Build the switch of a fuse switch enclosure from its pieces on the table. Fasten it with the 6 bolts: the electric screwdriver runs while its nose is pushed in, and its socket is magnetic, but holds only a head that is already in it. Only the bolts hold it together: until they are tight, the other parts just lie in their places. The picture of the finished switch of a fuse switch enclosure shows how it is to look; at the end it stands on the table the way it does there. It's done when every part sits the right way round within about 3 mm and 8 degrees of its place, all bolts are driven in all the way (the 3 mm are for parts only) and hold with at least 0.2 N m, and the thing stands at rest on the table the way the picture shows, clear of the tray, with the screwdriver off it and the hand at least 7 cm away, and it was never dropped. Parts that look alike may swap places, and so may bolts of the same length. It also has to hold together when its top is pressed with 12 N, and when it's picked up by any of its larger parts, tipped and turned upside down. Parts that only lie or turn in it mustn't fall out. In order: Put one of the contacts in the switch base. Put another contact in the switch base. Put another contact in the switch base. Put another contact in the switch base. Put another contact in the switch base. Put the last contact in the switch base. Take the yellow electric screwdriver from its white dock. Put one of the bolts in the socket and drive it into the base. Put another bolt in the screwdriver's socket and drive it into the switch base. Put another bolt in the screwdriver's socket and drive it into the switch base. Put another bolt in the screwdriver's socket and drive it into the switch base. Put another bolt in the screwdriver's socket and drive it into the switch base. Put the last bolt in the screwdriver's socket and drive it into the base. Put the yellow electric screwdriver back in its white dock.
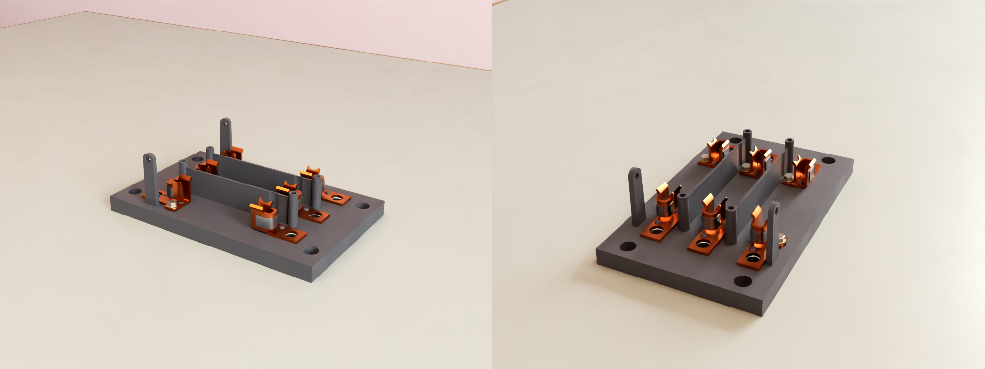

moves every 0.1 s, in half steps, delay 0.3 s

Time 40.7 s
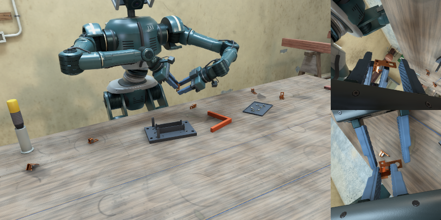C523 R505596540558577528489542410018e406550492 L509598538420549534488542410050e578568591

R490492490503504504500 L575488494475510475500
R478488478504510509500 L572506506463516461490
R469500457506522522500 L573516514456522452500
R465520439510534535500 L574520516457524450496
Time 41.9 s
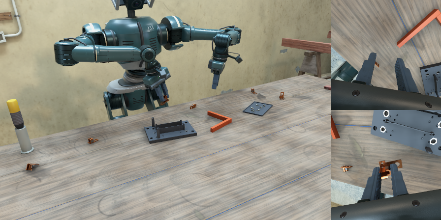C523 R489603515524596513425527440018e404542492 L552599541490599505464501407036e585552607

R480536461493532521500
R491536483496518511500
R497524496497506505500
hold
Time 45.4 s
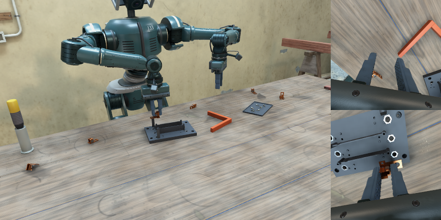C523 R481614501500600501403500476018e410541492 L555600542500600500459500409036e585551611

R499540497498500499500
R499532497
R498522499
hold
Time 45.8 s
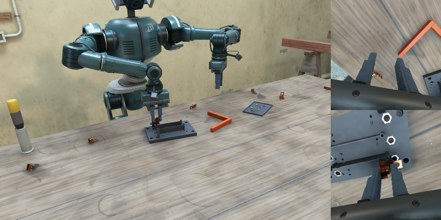C523 R480622501500600501403500476018e410545492 L555600542500600500459500409036e585551611

hold
hold
hold
hold
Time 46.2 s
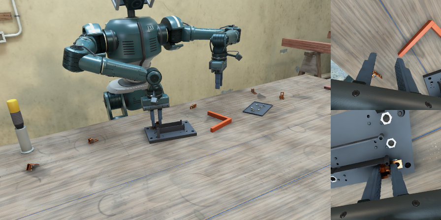C523 R480626501500600501403500476018e410548492 L555600542500600500459500409036e585551611

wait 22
R503502499
R505504498
R504508500
R502510501
hold
hold
hold
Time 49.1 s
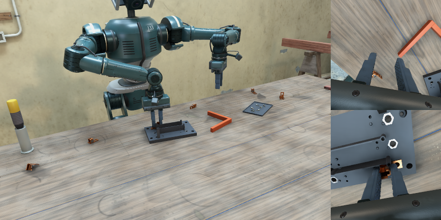C523 R481627501500600501403500476018e411548492 L555600542500600500459500409036e585551611

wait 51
R500506500500500500514 L500500500500500500505
R500504500500500500508 L491504504502506501500
L478510511502512501510
R500498500 L458514518503522502500
L443518523505530503509
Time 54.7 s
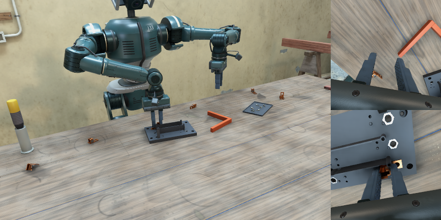C523 R481627501500600500403500476019e411548492 L555600542500600500459500409038e585551611

R500484500 L434520527505536503500
R500464500 L429522529504538505500
R500444500 L426524529505538507500
R497434501500500500504 L427528528505538507500
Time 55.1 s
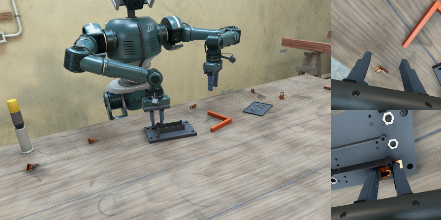C523 R481627501500600500403500476026e411548492 L547602545499600502446501416057e585553609

R482438495502496501500 L444538521504534505500
R462450490502490501500 L467550514503524504500
R436472482500484500500e432478503 L486548508501514503500
R414490477500480500500 L496538503501508503500e499508502
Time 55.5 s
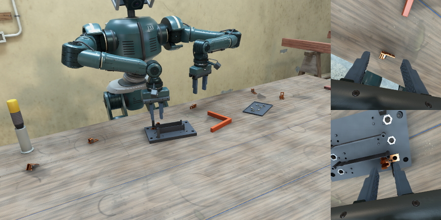C523 R481616501500600500403500476030e409543492 L532608552496600507424501435057e584556604

R400500473502476501500 L500522500
R396500473500476500505 L501508498500502500500
R397502472500476500500
R402500470500476500500
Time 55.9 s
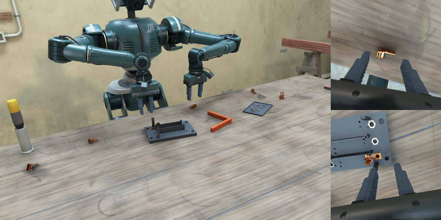C523 R468609497500600501406500466030e396538492 L527617554495599509416500445057e583561602

R405500469502476501500
R404502467502474501500
R400504466499474502500
R395506471499476502500
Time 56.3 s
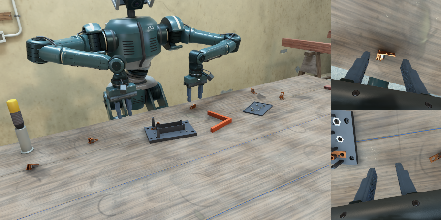C523 R446609491501600501414501449035e374539498 L527618554495599509416500446057e583560602

R404518475500478500500
R419538477500480500500
R448548482499484502500e477508521
R480548491499490502500
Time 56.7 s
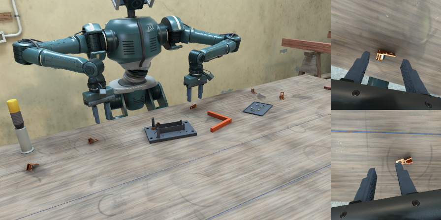C523 R424610484500600501425501434035e356541509 L527618553495599509416500446057e583560602

R497534496
hold
hold
hold
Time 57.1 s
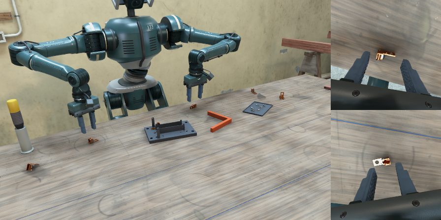C523 R413619480500600501433501426035e350544514 L527618553495599509416500446057e583560602

hold
hold
hold
hold
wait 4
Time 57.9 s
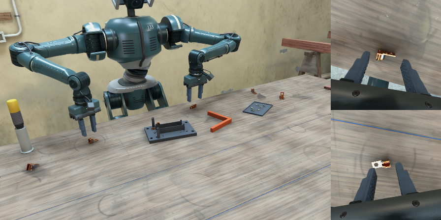C523 R413621480500600501433500426035e350544514 L527618553495599509416500446057e583560602

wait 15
L500500500500500500494
L500514500
L498534499
L497542501
L496536503
L497528501
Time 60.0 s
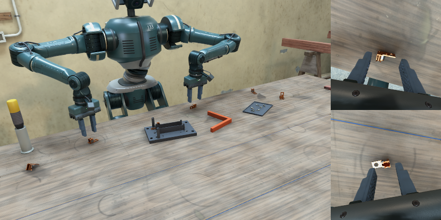C523 R413621480500600501433500426035e350544514 L527620553495599509416500446051e583560602

L498524499
L498516499
hold
hold
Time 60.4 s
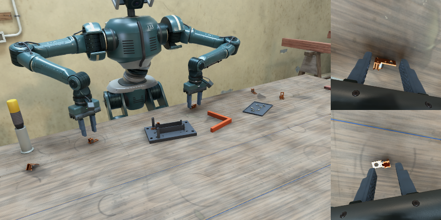C523 R413621480500600501433500426035e350544514 L527628554495599509416500446051e582564602

L500500500502500501481
hold
hold
hold
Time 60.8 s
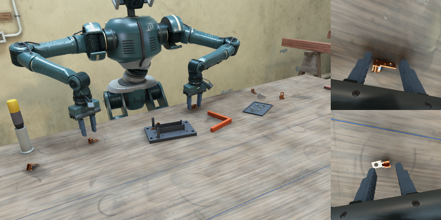C523 R413621480500600501433500426035e350544514 L526629554495599509416500446051e581565602

hold
hold
L500500500500500500490
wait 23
R500492500501498498500 L500490500
R501476503502496497500 L500470500
R506460506503490495503 L499444497500496500500
R514446508503484490500 L497422496498490503500
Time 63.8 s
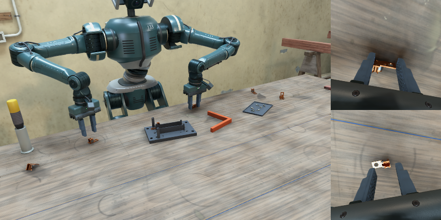C523 R413621480500600501433500426035e350544514 L527629553494599510416500446039e581565602

R530444512503474486496 L488418489495480509500
R552456522506464481500 L466436471493464517500
R568466529508458474500 L443456450493450524500
R575470533505456471500 L430474433495444529500
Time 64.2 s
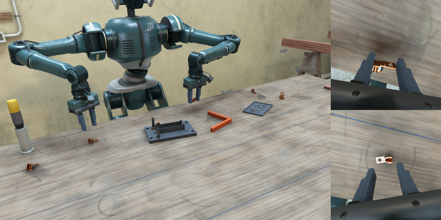C523 R414613481504600503439505421038e348543516 L526618553493599508418499443039e583561602

R577468534502456471500e515492486 L423480424497442533500e484516454
R577464534501456470500 L422482419498442536500
R576464532497456469500 L422482419502442538500
R576466532496456466500 L421480424505444540500
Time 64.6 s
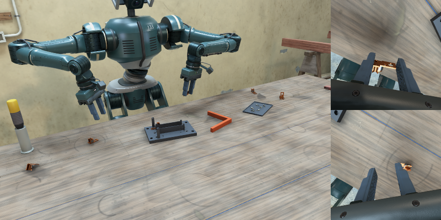C523 R427605487519598510466516407034e350542514 L516608544476597499442485420039e582561597

R577466530495458468500 L421480428508446539500
R573466530494462467500e521498484 L424480427510448540500
R569468528492462466500 L424482427512450544500e469534462
R561472525491466467500 L425482430514454545500
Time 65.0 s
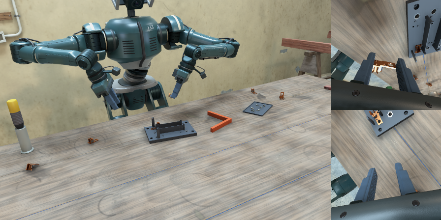C523 R446596494538590519507518402034e355541509 L498603525452586485491478403039e575567585

R554476522491472472500 L431486438514460540500
R542484519493480480500 L449490453512470532500
R528490511496488486500 L469494469507482520500
L487498486502492508500
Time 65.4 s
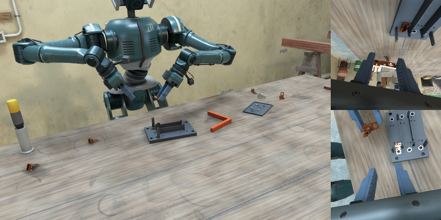C523 R459590499551582525533508406034e359541507 L484600512437573474527489404039e570573579

R502500501499500497500
hold
L500500500
hold
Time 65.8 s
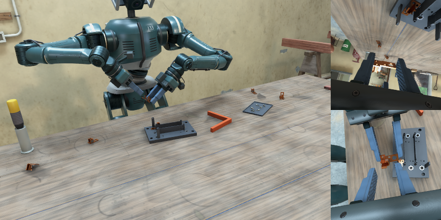C523 R466588502557577528543501410034e361542505 L476598505430564468542501409039e565577575

hold
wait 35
R503506502500500500496
R514520508
R522532510500502500500
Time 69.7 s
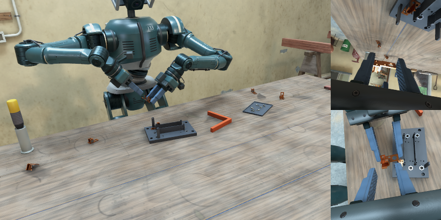C523 R466588502558577528543500410034e361542505 L476598505430564468542501409039e565577575

R520532509
R516526509
R512520507
R510516506
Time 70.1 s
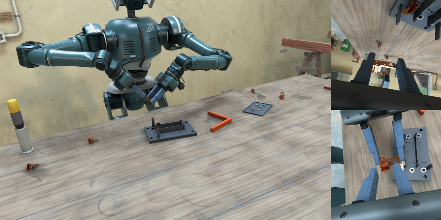C523 R469593503558577527542500409030e363544504 L476598505430564468542501409039e565577575

hold
hold
R500500500500500500481
hold
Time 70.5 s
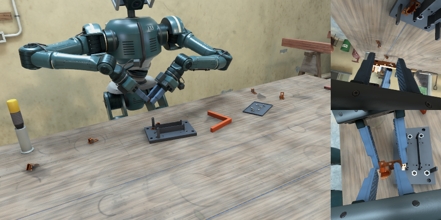C523 R472597505558577527542501409030e366545502 L476598505430564468542501409039e565577575

hold
hold
hold
hold
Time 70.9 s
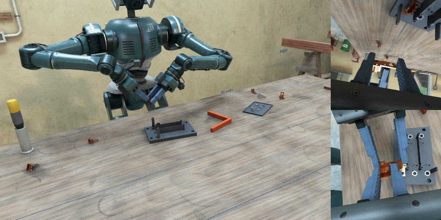C523 R472597505558577527542501409018e366545502 L476598505430564468542501409039e565577575

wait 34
L500500500500500500514
L500500500500500500511
hold
hold
L503498502
L518486508
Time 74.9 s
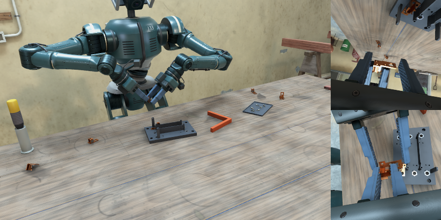C523 R472597505558577527542500409018e366545502 L476598505430564468542501409050e565577575

L536472518
L555460529
R500498500 L569460541500502496503
R497490496495496502500 L580478550501502489500
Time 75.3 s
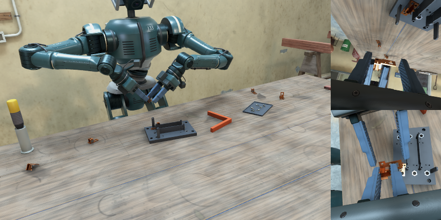C523 R472597505558577527542501409018e366545502 L479596506430564468542501409050e566576576

R500488491487488502500 L586500555503504486496
R522500494475472507500 L588516559504504484500
R544516500464458512500 L591522563504504484492
R554524503459452516500e595476462 L591520563504504484500
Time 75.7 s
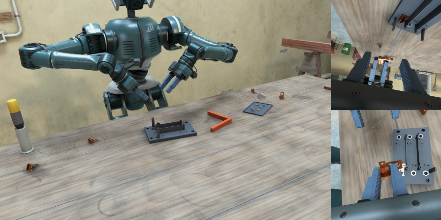C523 R471596504557578526544498410018e366545502 L494590515433568469542499409053e575571587

R555526501460450514500 L586516563505504482500
R555526501463448516500 L586514560505504482500
R557524500465446517500 L588516559504504484496
R557522500469444519500 L590518560504506484500
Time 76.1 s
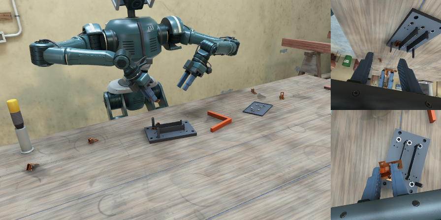C523 R481599504542588520570483431018e379542496 L513594528441576472539497408045e582566605

R554522503472444521500 L587520561505506482500
R555522501475442520500 L587516558505504482500
R553524500477442521500e606492516 L588514559507504483497
R538538501482448520500 L587510561506504485500
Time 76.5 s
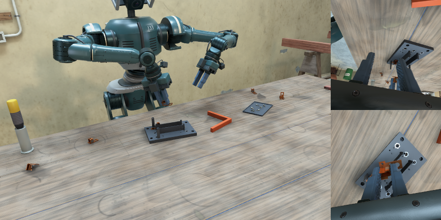C523 R493604504523597511594481470018e403539492 L532597541450583477535495406041e585559622

R525548500487456518500 L586510563504504484500
R512550500492470514500 L586510560505504482500
R504540500495482509500 L586512560507504483500
R500522500496492503500 L587512558506504485500
